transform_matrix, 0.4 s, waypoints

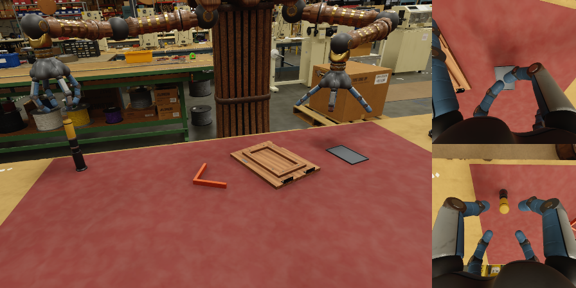R 497 -901 297, 0 1 -100, 71 70 1, 90, tips 0 -55 179, 55 0 179, 0 55 179, -55 0 179. L 568 229 170, 0 0 -100, -81 58 0, 5, tips 0 12 163, 146 0 157, 0 -12 163, -146 0 157. Base. Camera 1594 -454 589, -89 13 -44, 17 98 -5
right matrix: -0.705 0.709 0.002 0.497 0.709 0.705 0.008 -0.901 0.004 0.007 -1.000 0.297; gripper: 0.090; thumb: 0.000 -0.055 0.179; index: 0.055 0.000 0.179; middle: 0.000 0.055 0.179; ring: -0.055 0.000 0.179
left matrix: -0.584 -0.812 -0.003 0.568 -0.812 0.584 0.000 0.229 0.002 0.002 -1.000 0.170; gripper: 0.005; thumb: 0.000 0.012 0.163; index: 0.146 0.000 0.157; middle: 0.000 -0.012 0.163; ring: -0.146 0.000 0.157
base: 0.000 0.000 0.000

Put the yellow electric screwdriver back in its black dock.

done
